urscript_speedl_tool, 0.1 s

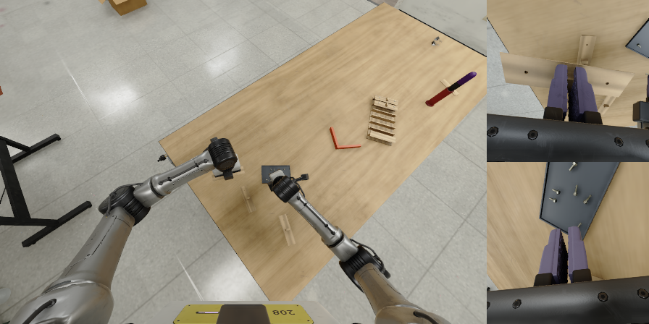R 149 755 216, 0 88 47, 44 42 -79, 6. L -61 649 211, 1 100 -1, 97 0 26, 7. Base. Head 0 69. Camera 1612, 0 93 37, 100 0 0

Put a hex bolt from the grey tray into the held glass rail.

speedl(in_tool([-0.098, -0.127, -0.114, 1.07, 0.33, -1.21]), a=5) # right
rq_move(246) # right
speedl(in_tool([0.000, 0.000, 0.000, 0.00, 0.00, 0.00]), a=5) # left
rq_move(255) # left
set_base([0.000, 0.000, 0.00])
set_head([0.00, 0.00])
